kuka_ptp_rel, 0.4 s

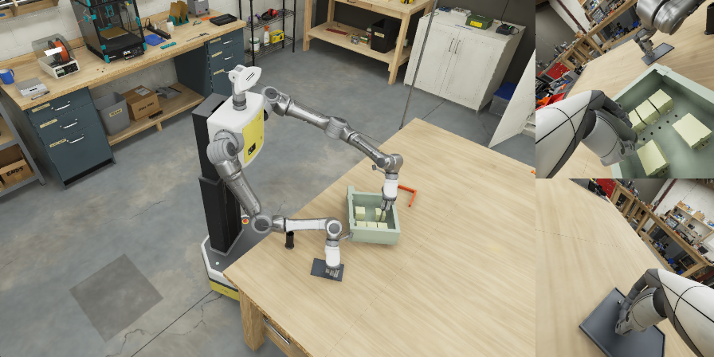R joints 29 10 -20 70 -17 -95 91, 676 -295 9, 0 0 -100, 35 -94 0, 0, tips 19 44 121, 20 57 122, 7 48 69, -11 46 61. L joints 67 25 -52 49 86 -65 -47, 800 114 137, 0 9 -100, -29 95 8, 21, tips 16 -31 133, 27 -68 134, 7 -70 134, -11 -46 60. Torso joints 774. Base. Camera 844 -1338 1554, -32 66 -68, 91 42 -1

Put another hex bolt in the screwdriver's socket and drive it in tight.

R: PTP_REL {A1 0.00, A2 -0.02, A3 0.03, A4 0.14, A5 -0.03, A6 -0.14, A7 -0.07}
R: GRIP(0.1)
R: SET_thumb({thumb_x 0.0, thumb_y 1.1, thumb_z 0.3})
L: PTP_REL {A1 0.03, A2 -0.05, A3 0.00, A4 -0.10, A5 0.02, A6 0.00, A7 -0.05}
L: GRIP(6.4)
